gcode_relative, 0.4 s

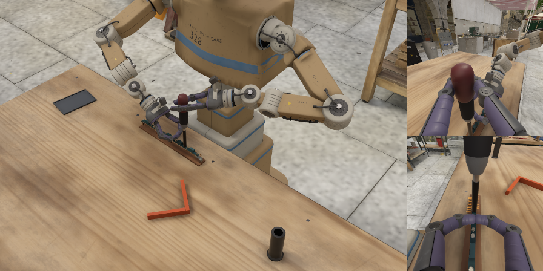R 373 92 56, 0 86 -50, 100 0 0, 0, tips 0 -6 130, 0 5 130. L 365 101 221, 58 -81 -13, -81 -58 2, 12, tips 0 -7 150, 0 -36 157. Base. Camera 1220 992 1178, -55 -50 -67, -67 74 -1

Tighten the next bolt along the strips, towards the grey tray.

T2 G91 G1 X0.0 Y0.0 Z0.0 A0.0 B0.0 C0.0 S0.1
T2 M100 (index) 0.0 0.3 0.9
